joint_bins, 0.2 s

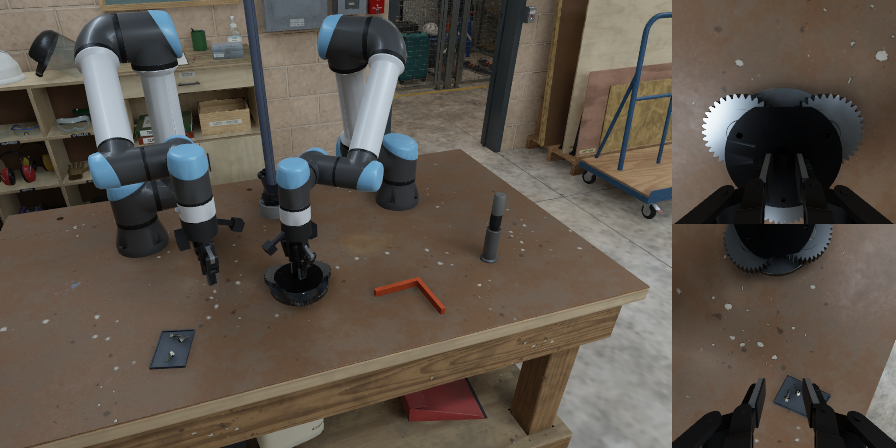R joints 6 -1 121 120 90 -96, 476 -241 152, 0 0 -100, 98 21 0, 40. L joints 37 21 111 132 90 149, 412 -17 62, 0 -1 -100, -93 -37 0, 24. Camera 1419 -227 825, -81 25 -52, 30 95 -1

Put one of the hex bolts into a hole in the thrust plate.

127 129 129 131 129 126 179 128 127 127 126 128 128 72
